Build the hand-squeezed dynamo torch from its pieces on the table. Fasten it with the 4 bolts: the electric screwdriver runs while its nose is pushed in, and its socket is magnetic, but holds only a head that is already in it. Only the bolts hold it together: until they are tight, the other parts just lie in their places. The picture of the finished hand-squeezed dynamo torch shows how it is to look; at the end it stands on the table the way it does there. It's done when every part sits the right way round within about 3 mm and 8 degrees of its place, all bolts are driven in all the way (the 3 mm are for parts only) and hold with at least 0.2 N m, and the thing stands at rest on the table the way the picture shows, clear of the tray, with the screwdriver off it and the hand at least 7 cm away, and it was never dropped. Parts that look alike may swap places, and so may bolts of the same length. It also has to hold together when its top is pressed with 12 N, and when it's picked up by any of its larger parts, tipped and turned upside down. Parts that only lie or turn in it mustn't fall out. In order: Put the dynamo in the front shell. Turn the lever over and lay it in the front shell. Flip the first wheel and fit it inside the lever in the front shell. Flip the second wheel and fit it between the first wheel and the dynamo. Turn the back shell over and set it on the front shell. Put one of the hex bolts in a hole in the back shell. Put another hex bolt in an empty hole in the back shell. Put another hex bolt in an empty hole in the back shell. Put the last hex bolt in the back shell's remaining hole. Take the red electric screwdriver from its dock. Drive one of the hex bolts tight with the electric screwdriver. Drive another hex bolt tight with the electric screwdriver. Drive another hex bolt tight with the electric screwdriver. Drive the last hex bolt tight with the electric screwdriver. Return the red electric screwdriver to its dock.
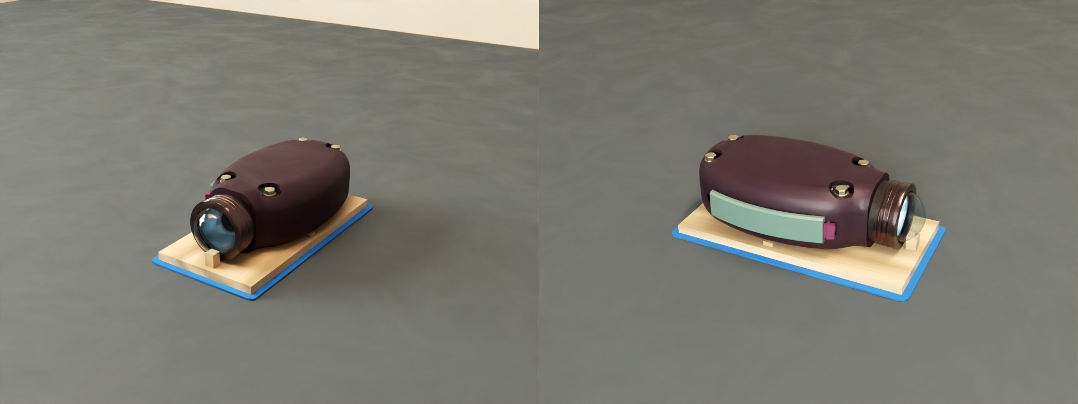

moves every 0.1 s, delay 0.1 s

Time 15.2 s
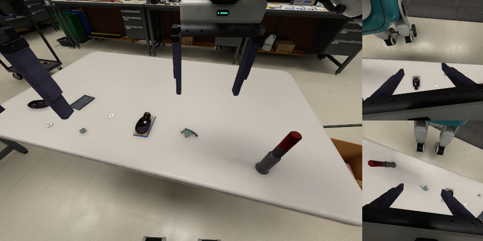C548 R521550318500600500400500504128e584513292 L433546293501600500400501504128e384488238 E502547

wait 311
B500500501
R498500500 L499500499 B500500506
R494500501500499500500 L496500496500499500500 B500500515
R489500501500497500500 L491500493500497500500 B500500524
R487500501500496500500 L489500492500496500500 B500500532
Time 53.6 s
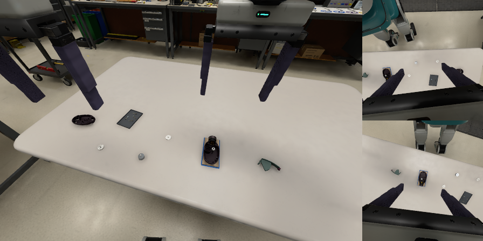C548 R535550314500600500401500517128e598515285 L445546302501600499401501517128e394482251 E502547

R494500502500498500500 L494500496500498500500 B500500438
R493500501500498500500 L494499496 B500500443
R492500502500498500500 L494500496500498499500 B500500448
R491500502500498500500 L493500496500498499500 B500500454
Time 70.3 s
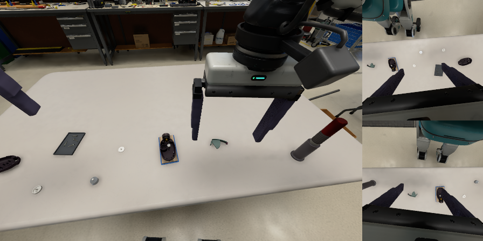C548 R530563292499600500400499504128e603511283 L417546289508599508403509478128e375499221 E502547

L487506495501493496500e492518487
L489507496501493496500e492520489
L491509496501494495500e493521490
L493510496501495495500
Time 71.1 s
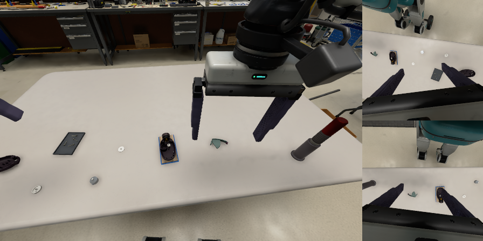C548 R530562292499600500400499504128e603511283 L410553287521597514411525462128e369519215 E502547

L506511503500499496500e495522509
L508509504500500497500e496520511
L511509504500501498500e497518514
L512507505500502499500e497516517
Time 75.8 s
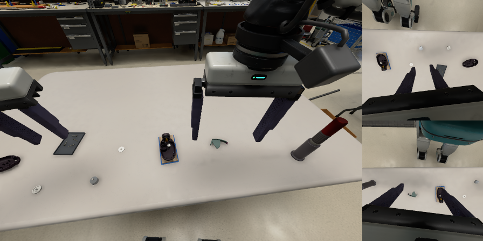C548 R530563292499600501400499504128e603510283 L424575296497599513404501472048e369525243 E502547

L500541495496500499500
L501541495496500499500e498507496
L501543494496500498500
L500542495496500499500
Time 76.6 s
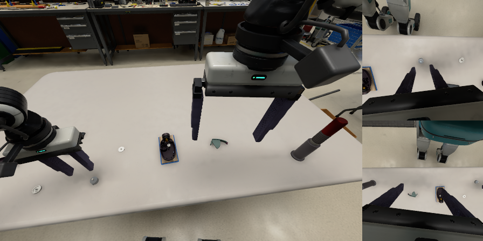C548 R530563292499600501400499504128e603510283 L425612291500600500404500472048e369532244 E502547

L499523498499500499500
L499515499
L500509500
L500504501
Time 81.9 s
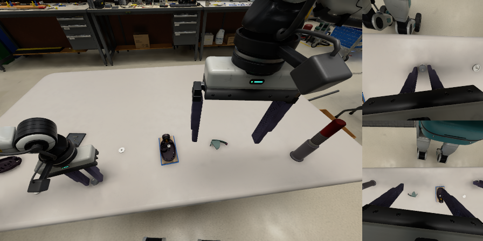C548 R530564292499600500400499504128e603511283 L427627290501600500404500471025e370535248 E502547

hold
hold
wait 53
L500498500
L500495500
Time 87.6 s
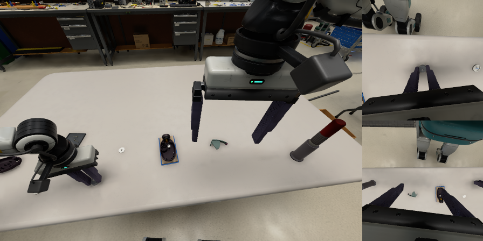C548 R530564292499600500400499504128e603511283 L427627290500600499404500471023e370535248 E502547

L502489502500498500500
L505483503500495500500
L509480505500492500500
L513480508500488500500
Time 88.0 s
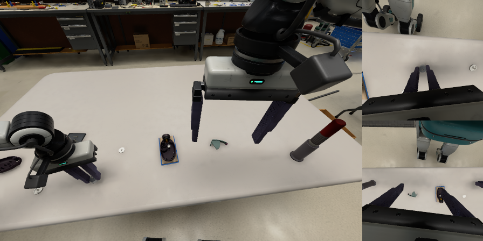C548 R530564292500600500400499504128e603511283 L429621291501600500407500464023e371534249 E502547

L519481510500482500500
L525482513500477500500
L528484515500476500500
L528486515500475500500e518488531
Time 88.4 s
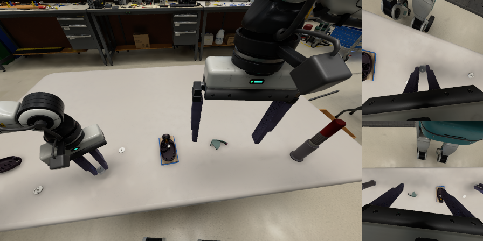C548 R530564292500600501400500504128e603511283 L440613297500600500423500437023e376530261 E502547

L527489515500474500500
L528490516500475500500
L527492515500476499500
L526494513501476499500
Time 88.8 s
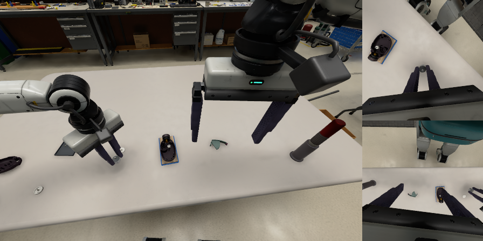C548 R530564292500600501400500504128e603511283 L452608304500600499452499412023e385526274 E502547

L527496513501476499500
L527497514500476500500e524493522
L528498515500475500500
L527498515501474500500
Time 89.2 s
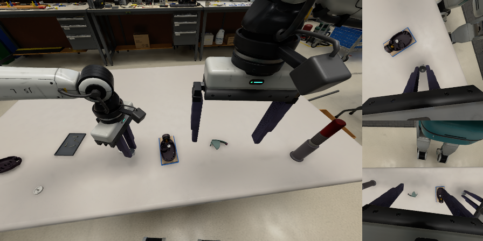C548 R530564292500600500400500504128e603511283 L464606310500600499489499401023e396524284 E502547

L527501514500474500500
L527503514500475499500
L527505515501475499500
L527507515501475500500
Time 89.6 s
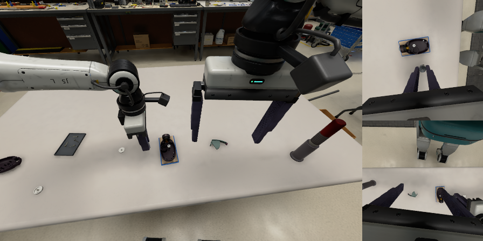C548 R530564292500600501400500504128e603511283 L476608317500600499528499404023e407524291 E502547

L524510513501478500500
L520513511501482500500e521503510
L515515508500486500500
L511514505500491499500
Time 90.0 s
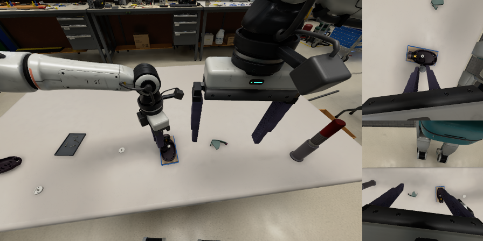C548 R530565292500600501400500504128e603511283 L486614322499600499554500416023e417527296 E502547

L505512503501495499500
L502509501
L500504500
hold
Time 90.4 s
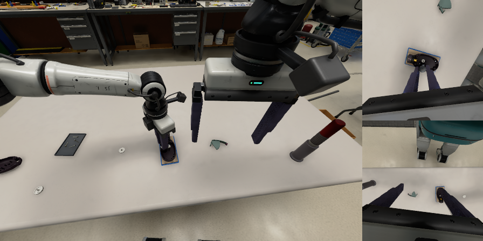C548 R530565292500600500400499504128e603511283 L487618323500600500558500419023e419529297 E502547

L500500500
L500500500
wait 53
L500501500499499501500
L500501501498498502500
L501504501
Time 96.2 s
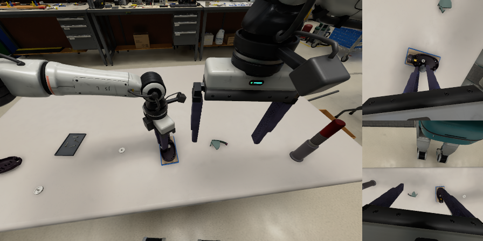C548 R530565292500600500400499504128e603511283 L487618323499600499559499419023e420529298 E502547

L501506500
L500507500
L500506500
L500504500
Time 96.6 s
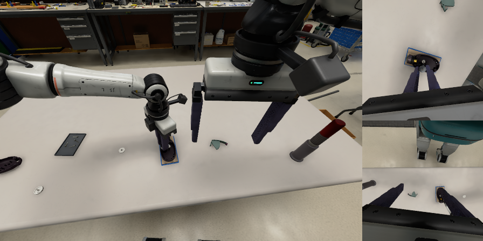C548 R530565292500600500400499504128e603511283 L487621323499600498559499420023e421531298 E502547

L500502501
hold
L500501500
hold
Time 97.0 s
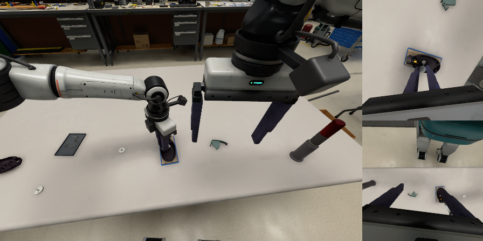C548 R530565292500600500400499504128e603511283 L487622323499600498559499420023e421531298 E502547

hold
hold
L501500500
hold
L500500500
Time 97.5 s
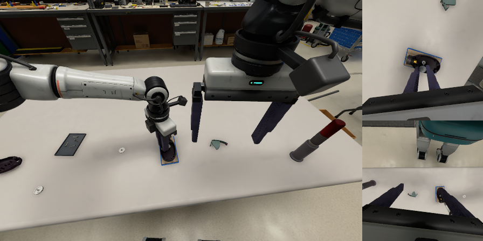C548 R530565292499600500400499504128e603511283 L487622323499600498559499419023e421531298 E502547

hold
hold
hold
L500501500
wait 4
L500501500
hold
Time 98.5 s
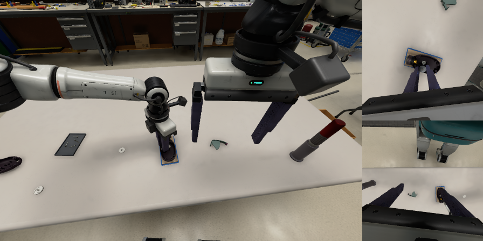C548 R530565292500600500400499504128e603511283 L487622323499600498559499419023e421531298 E502547

hold
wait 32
L500501500500500499500
L500502500
L500502500500500499500
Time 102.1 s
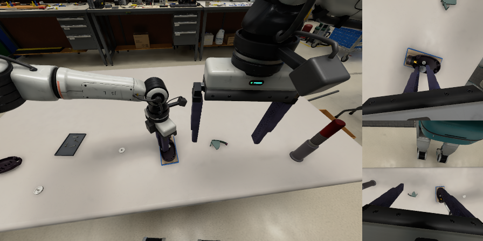C548 R530565292499600500400499504128e603511283 L487623323499600498559499420023e420532298 E502547

L500502500
hold
hold
hold
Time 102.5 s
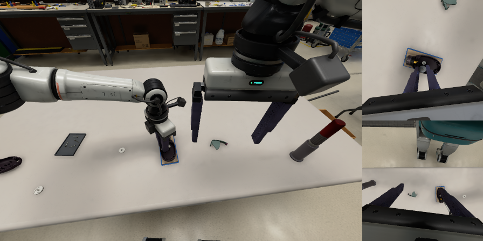C548 R530565292499600500400499504128e603511283 L487623323500600498559499420023e420532298 E502547

hold
hold
L500500500
hold
L500501500
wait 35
L500500499
L500500499500500500514
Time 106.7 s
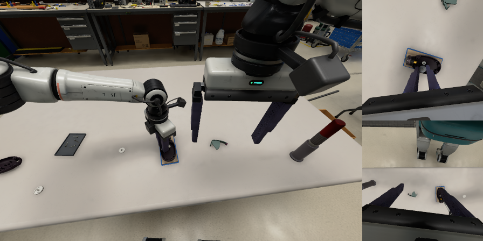C548 R530565292499600500400499504128e603511283 L487624323500600498559499420023e420532298 E502547

L500500499500500500506
hold
hold
hold
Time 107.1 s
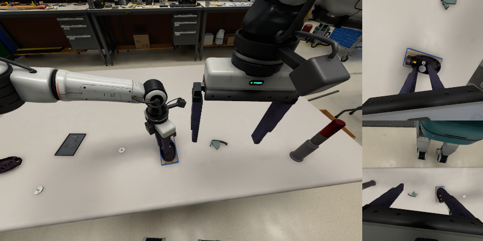C548 R530565292499600500400499504128e603511283 L487624323500600498559499419030e420532298 E502547

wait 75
R500500500500500500460
R501502501500502500460 L500498500
R501504503500504500460 L500496500500500500506
R503509507501508500460 L500490500
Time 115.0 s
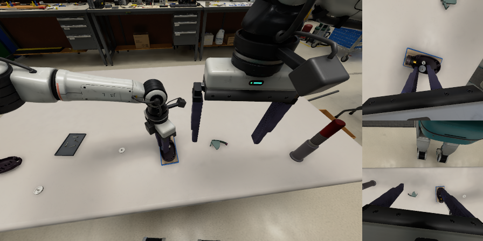C548 R530565293500600501400500506107e603511283 L487623323500600498559499420029e420532298 E502547

R504514512501514500460 L500484499
R505519515502519500460 L500477500
R506523518502522500460 L498471502
R507525519502523500460 L495473507
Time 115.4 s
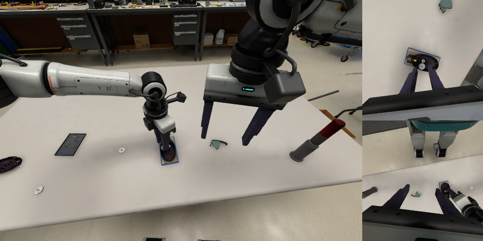C548 R532572298500600503404499529088e605515283 L487615323500600499559499420035e418527297 E502547

R508524519503523500500 L490481514
R507524519503523501500 L486491520
R507525520503524501463 L484498524
R507526521503525501500 L485502521
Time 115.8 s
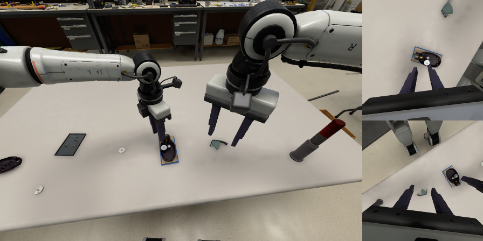C548 R535583307501600506421497561048e606520283 L482608330500600498559499419035e416526296 E502547

R507526521503525501500e501508501 L488503515
R508526520503525501500 L493502508
R507526520503525502500 L497501503
R507525520503525502500
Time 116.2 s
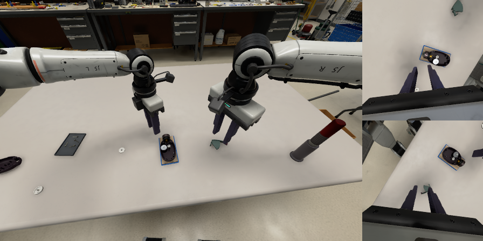C548 R538595316503600509451493587032e607524284 L478608335500600498559498420035e415527296 E502547

R508525520503525502500
R507525519503524502500
R506524519503522502500
R505523518503520502500
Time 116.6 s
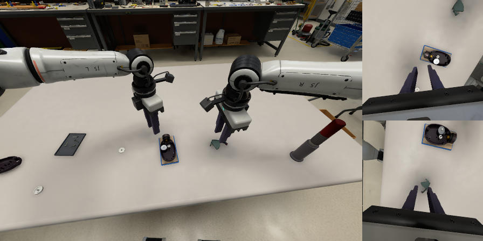C548 R541606325504599511487489599032e606530285 L478608335500600498559499420035e415527296 E502547

R505523516503518502500
R505522513503514502500
R504519509502509501500
R502514506501505501500
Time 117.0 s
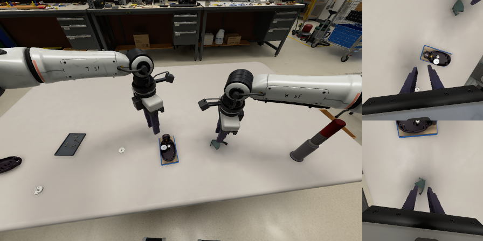C548 R543616332504599514512486598032e605535286 L478608335500600498559499420035e415527296 E502547

R500509503
R500505501
R500502500
hold
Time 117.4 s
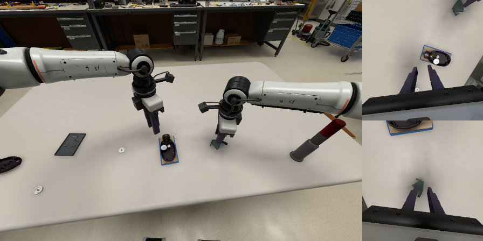C548 R543620333504599514515485598032e605537286 L478608335500600498559499420035e415527296 E502547

hold
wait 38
R500501500500500500483
R501505501
R501509502e497501502
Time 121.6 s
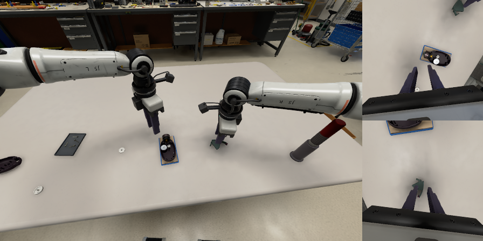C548 R544621333504599515515485598032e605537286 L478608335500600498559499420035e415527296 E502547

R500511503 Le501496500
R500509503
R501508501
R500506501
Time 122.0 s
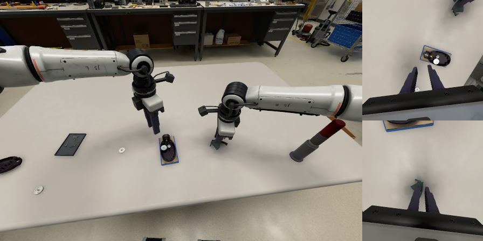C548 R544626334504599514515485598015e604538287 L478609335500600498559499420035e416526296 E502547

R500503501
R500501500
hold
R500500500500500500485
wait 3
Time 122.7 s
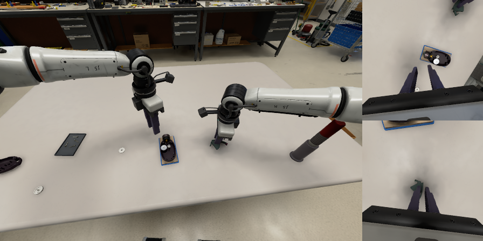C548 R544626334504599514515485598015e604539287 L478609335500600498559499420035e416526296 E502547

hold
hold
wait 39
L500500500500500500497
R500498500 L501499499500499498500
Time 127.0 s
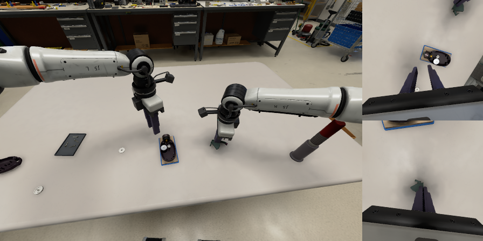C548 R544626334504599515515485598003e603539287 L478609335500600498559499420035e416526296 E502547

R500494500 L501498497500498496500
R499490500 L503496492499495492507
R498486498500502502500 L505494488499492487500
R495483495500505506500 L507492485498490483500
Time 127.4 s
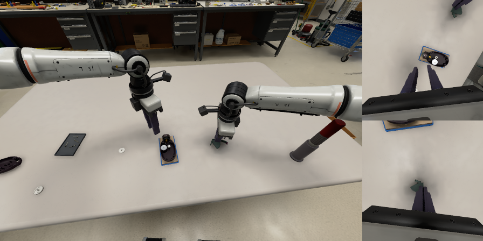C548 R543623334503599514515485598003e604537286 L479607333509600498563493423032e408527292 E502547

R492482493500507510500 L508490482496489480500
R488484489499510514500 L510488480495488478500
R486486486498513518500 L509487479494488477500
R485488485497514520500 L509487479493489477500
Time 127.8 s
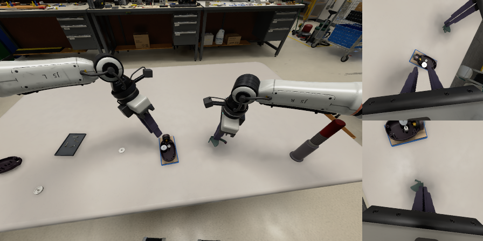C548 R539616330488598515530490595003e613537281 L483602325540592497570468436032e392533282 E502547

R486488486496514519500 L509486479492489477500
R486487486495514519500 L508486479491489477500
R485486485494514520500 L508485479490490477500
R484486484493513521500 L508484479489491476500
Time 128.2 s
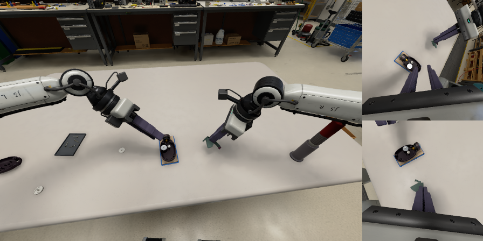C548 R533610324462592514551508586003e622541272 L487596316570572497563437454032e380540268 E502547

R484485484492513521500 L507485479489492476500
R485484485490512520500 L506485479488493477500
R486485485490510520500 L506484480487495477500
R485485485489510520500 L506484481487496478500
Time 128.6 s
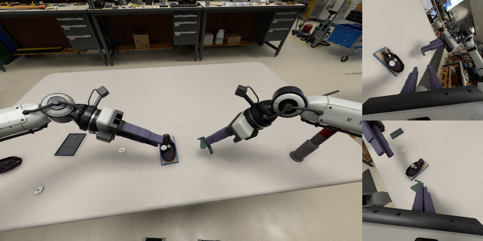C548 R526603317438578513560536572003e629545262 L489589307591542496540412474032e374547256 E502547

R484484484487510520500 L505484480488496478500
R485483484487509520500 L504485482489497480500
R487484484487508519500 L503487486490498483500
R487484485486507519500 L502490489492499487500
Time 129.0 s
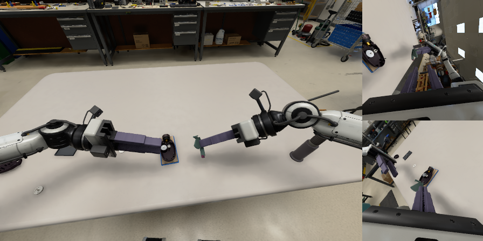C548 R520596310419558510554566553003e633549255 L491582299599512497511401492032e373552250 E502547

R487484484485505520500 L501494493495500491500
R487483484485504520500 L501497496497500495500
R487482484484504519500
R488482484484503518500
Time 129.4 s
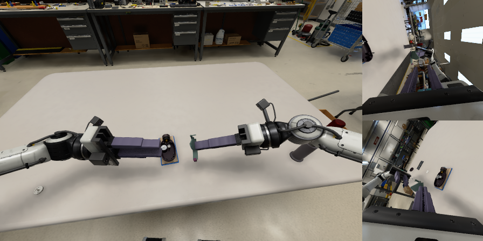C548 R515588303406534507534589531003e634555249 L492579296600500497500400500032e373554249 E502547

R489484485484501518500
R488485487485500517500
R487486488487500515500
R484490490490500511500
